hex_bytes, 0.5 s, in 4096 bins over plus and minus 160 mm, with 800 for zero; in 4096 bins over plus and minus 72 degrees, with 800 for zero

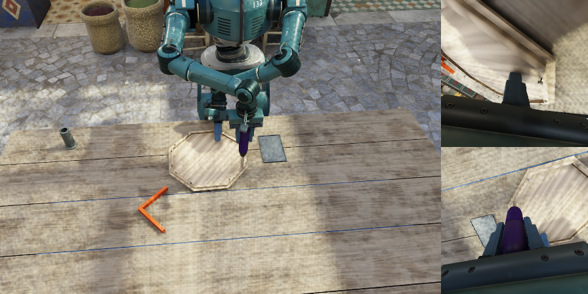R 86 877 826, 0 100 -1, -100 0 -8, 34. L -9 1037 978, -4 75 -66, 90 31 31, 0. Base. Camera 1064, 0 75 67, 100 0 0

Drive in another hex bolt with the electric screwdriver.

804804817800800800FFF800800800800800800FFF800800800
